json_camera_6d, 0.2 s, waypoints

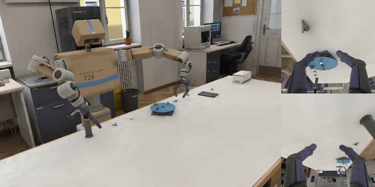R -227 153 1182, 49 73 48, -47 -24 85, 63, tips 0 -41 146, 0 40 147. L 297 15 1725, -21 98 -3, 75 15 -64, 44, tips 0 30 146, 0 -31 146. Base. Camera 643, -7 -95 -31
{"right": {"position": [-0.227, 0.153, 1.182], "rotation": [-0.732, 0.643, -0.225, -0.474, -0.244, 0.846], "gripper": 0.063, "thumb": [0.000, -0.041, 0.146], "index": [0.000, 0.040, 0.147]}, "left": {"position": [0.297, 0.015, 1.725], "rotation": [0.621, 0.157, 0.768, 0.754, 0.147, -0.640], "gripper": 0.044, "thumb": [0.000, 0.030, 0.146], "index": [0.000, -0.031, 0.146]}, "base": [0.000, 0.000, 0.000]}

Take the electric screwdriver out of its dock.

{"right": {"position": [-0.275, 0.150, 1.176], "rotation": [-0.760, 0.610, -0.226, -0.454, -0.248, 0.856], "gripper": 0.064, "thumb": [0.000, -0.041, 0.146], "index": [0.000, 0.040, 0.147]}, "left": {"position": [0.297, 0.015, 1.725], "rotation": [0.621, 0.157, 0.768, 0.754, 0.147, -0.640], "gripper": 0.044, "thumb": [0.000, 0.030, 0.146], "index": [0.000, -0.030, 0.146]}, "base": [0.000, 0.000, 0.000]}
